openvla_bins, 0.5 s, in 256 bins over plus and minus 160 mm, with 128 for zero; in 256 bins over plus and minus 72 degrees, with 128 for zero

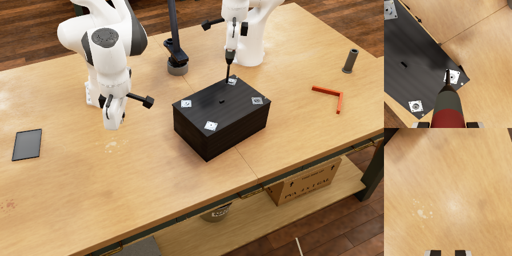R -222 -36 1087, 0 70 71, -8 71 -70, 13. L 139 -304 1260, -4 70 71, 9 -71 70, 36. Camera 998, 0 -70 -71

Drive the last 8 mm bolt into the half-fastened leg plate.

128 128 128 128 128 128 42 128 128 128 128 128 128 1
